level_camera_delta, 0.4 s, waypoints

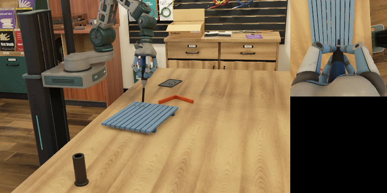R -28 460 1680, -11 95 -28, -30 24 92, 25, tips 0 -22 155, 20 0 155, 0 21 155, -22 0 155. Base. Camera 1400, -2 32 95, 100 5 0

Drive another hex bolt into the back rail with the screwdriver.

R515481536499536489485t499518490i471502482m495468479r534502478 B500500500
